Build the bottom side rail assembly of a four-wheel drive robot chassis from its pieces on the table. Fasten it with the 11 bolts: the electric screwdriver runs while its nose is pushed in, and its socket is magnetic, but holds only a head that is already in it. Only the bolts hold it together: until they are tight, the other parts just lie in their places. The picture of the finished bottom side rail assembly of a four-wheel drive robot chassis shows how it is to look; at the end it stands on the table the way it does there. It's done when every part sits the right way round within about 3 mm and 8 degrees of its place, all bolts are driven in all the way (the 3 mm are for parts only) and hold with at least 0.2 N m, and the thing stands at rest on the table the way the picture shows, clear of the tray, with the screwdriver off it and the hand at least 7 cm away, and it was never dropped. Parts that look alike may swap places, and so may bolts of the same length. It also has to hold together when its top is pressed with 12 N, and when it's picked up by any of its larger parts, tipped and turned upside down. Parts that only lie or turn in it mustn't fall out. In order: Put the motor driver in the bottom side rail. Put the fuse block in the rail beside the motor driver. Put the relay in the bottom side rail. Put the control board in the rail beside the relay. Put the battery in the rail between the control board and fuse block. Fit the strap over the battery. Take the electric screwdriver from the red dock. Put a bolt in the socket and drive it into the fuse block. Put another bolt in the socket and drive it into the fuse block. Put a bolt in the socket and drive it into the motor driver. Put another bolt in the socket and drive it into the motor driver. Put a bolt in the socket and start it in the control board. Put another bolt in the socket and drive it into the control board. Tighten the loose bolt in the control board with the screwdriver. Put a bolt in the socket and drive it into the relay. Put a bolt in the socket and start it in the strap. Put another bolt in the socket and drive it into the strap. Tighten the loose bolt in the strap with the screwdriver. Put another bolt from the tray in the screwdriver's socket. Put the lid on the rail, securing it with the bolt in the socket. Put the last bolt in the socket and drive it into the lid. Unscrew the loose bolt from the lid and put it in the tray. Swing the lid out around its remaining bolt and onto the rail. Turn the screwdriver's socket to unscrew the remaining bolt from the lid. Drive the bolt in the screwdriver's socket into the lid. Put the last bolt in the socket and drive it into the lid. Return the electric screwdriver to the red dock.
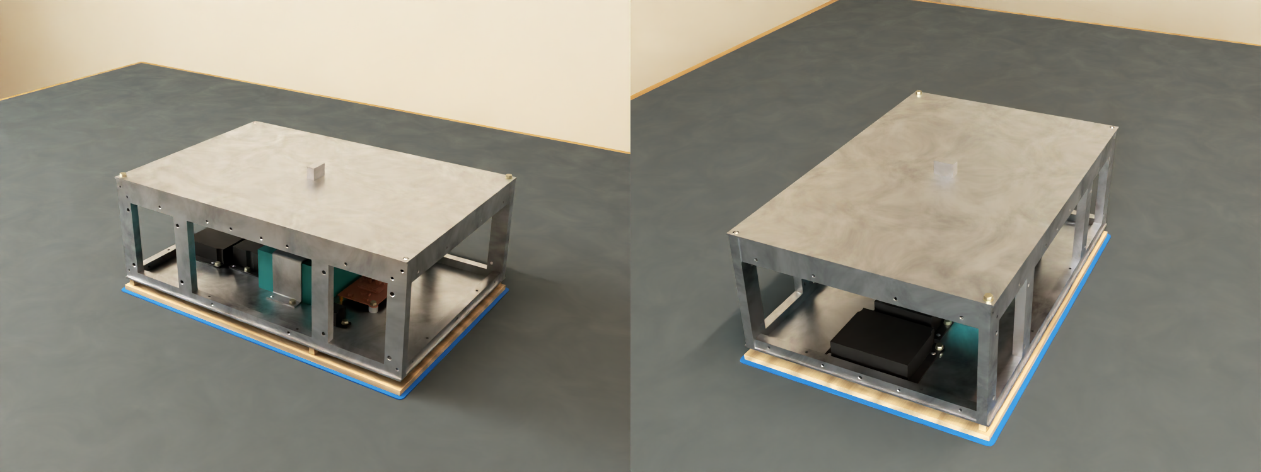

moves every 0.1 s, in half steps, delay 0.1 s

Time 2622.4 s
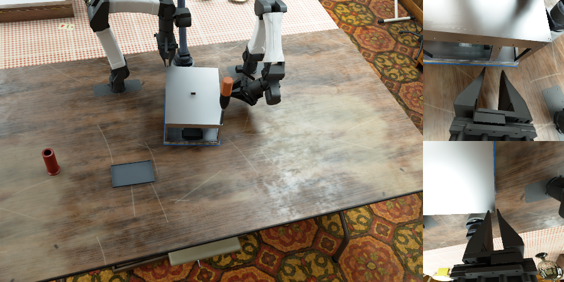C551 R482795582502600500402502481015 L543809566429570510511498599033

R500500500500500500497
hold
hold
hold
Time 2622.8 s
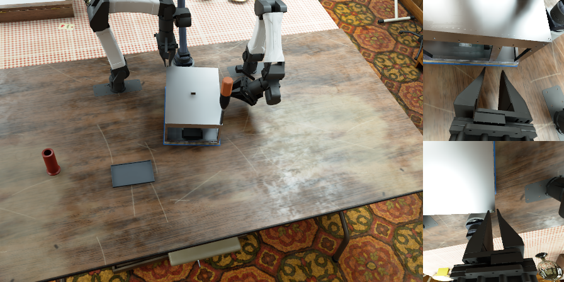C551 R482795582502600500402502481015 L543809566429570510511498599033

hold
hold
R500500500500500500503
hold
R500500500500500500497
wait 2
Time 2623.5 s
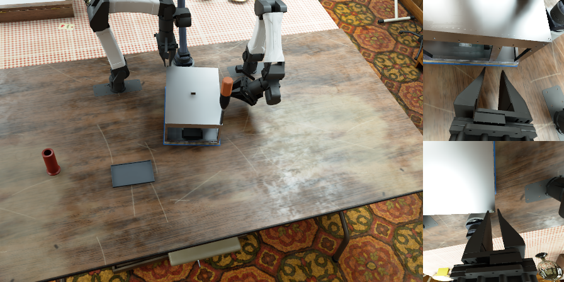C551 R482795582502600500402502481017 L543809566429570510511498599033

hold
R500500500500510500500
R500500500500526500500
R500500500500548500500
R500500500500572500500
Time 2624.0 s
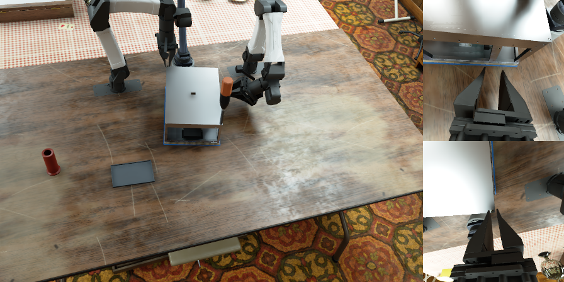C551 R482795582502600500401502487014 L543809566429570510511498599033

R500500500500588500500
R500500500501594498500
R502500501501596498500
R502500501500594500500
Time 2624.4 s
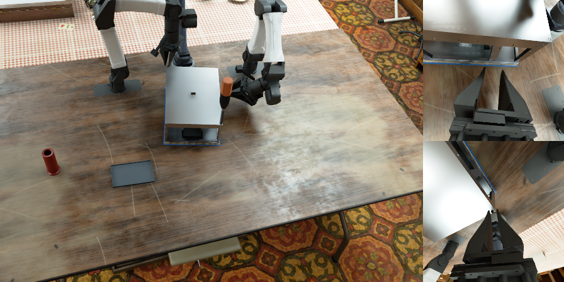C551 R482795582502600499408503539014 L543809566429570510511498599033

R502500501500594500500
R502500501501596498500
R503500499501586498500
R503500499500568500500
